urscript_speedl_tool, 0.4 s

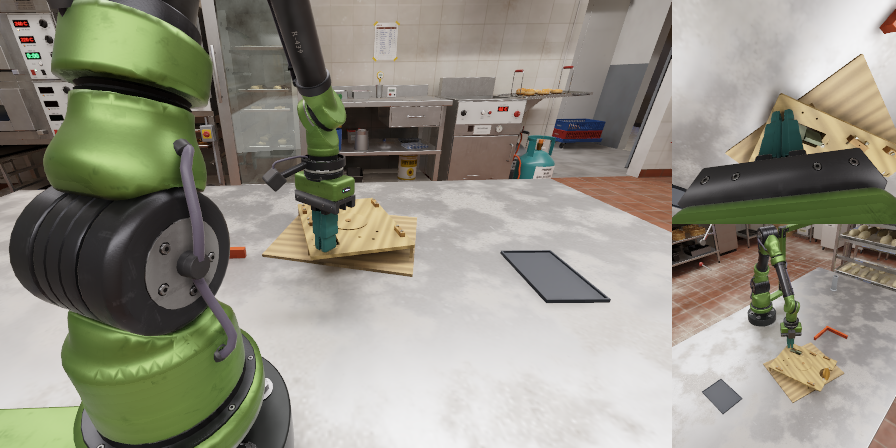R -22 263 485, 0 100 -1, -73 0 68, 5. Camera 314, -1 43 90, 100 1 0

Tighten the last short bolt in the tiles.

speedl(in_tool([0.000, 0.006, 0.000, 0.01, 0.00, 0.58]), a=5)
rq_move(241)
